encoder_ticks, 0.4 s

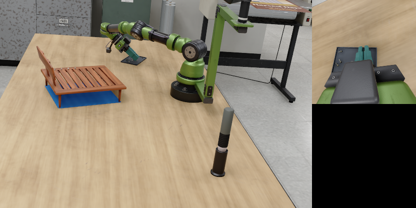R joints 39 83 -45 33 -46 141 76, 215 -428 32, -76 20 -62, 26 97 0, 6. Camera 432 1802 748, -14 -90 -40, -99 11 10
2495,2990,1531,2428,1530,3652,2914,6

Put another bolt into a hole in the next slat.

2370,2794,1543,2682,1669,3462,3045,0
